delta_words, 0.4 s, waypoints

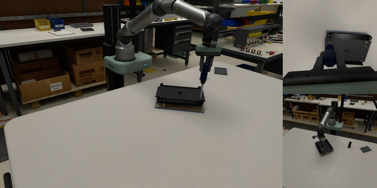R 324 346 954, 0 100 -1, -100 0 3, 29. Base. Camera 576, 0 46 89, 100 -1 0

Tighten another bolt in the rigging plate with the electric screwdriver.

R up 10 away 1 tipaway 0 close 28
